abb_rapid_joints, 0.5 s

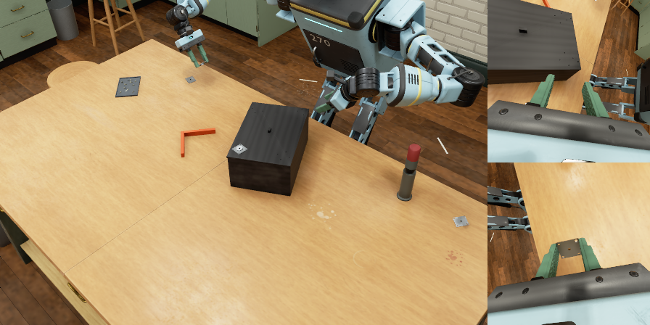R joints 107 88 -85 100 -57 77 -75, 415 -431 129, 0 57 -82, 99 -12 -8, 36. L joints 101 71 -63 117 -57 69 -34, 436 220 230, 0 -72 -69, -97 -18 19, 50. Torso joints 374. Base. Camera 1552 1035 1210, -50 -55 -67, -70 71 -6
T_ROB_R: MoveAbsJ [107.0,87.9,-84.7,99.9,-56.9,77.5,-75.4], vmax, fine, tool0;
T_ROB_R: g_MoveTo 36.0;
T_ROB_L: MoveAbsJ [101.0,71.4,-63.3,116.8,-56.6,68.6,-34.3], vmax, fine, tool0;
T_ROB_L: g_MoveTo 50.0;
Set_torso [374.1];
Set_base [0.0,0.0,0.0];

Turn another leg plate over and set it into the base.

T_ROB_R: MoveAbsJ [105.0,83.2,-84.9,110.4,-46.9,64.3,-70.9], vmax, fine, tool0;
T_ROB_R: g_MoveTo 0.0;
T_ROB_L: MoveAbsJ [97.4,70.8,-68.0,117.4,-44.6,54.2,-10.2], vmax, fine, tool0;
Set_torso [379.2];
